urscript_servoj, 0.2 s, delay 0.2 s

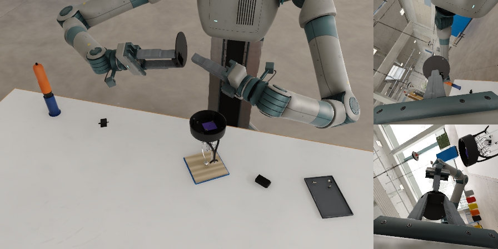R joints 39 65 -51 121 -10 42 -157, 465 -129 1104, 0 98 17, -50 15 -85, 48. L joints 45 24 -41 105 -47 64 -118, 468 -60 1116, -43 -90 10, -50 15 -85, 0. Torso joints 689. Base. Camera 1274 125 1626, -71 -19 -68, -26 97 -1
servoj([0.6801, 1.1257, -0.8822, 2.1149, -0.1660, 0.7266, -2.7379]) # right
rq_move(159) # right
servoj([0.7918, 0.4241, -0.7185, 1.8381, -0.8145, 1.1133, -2.0613]) # left
rq_move(255) # left
set_torso([0.689])
set_base([0.000, 0.000, 0.0000])

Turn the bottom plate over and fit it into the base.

rq_move(179) # right
servoj([0.7956, 0.3698, -0.7538, 1.8185, -0.8590, 1.0831, -2.0626]) # left
